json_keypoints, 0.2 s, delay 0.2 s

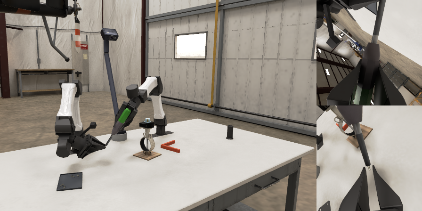R 324 -271 97, 15 83 -53, 86 -37 -33, 14. L 380 -223 197, 54 -77 -35, 56 64 -53, 30. Camera 1438 -815 511, -77 61 -17, 62 79 2
{"right": {"points": [305.5, -370.9, 160.7, 309.1, -264.6, 102.6, 338.9, -277.5, 91.1]}, "left": {"points": [315.6, -130.8, 239.0, 394.1, -206.9, 183.4, 365.8, -238.8, 209.9]}}

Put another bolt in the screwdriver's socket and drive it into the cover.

{"right": {"points": [304.4, -372.9, 161.9, 308.2, -266.4, 104.2, 338.0, -279.3, 92.6]}, "left": {"points": [315.2, -128.9, 239.7, 390.5, -208.0, 186.1, 367.6, -233.7, 206.9]}}
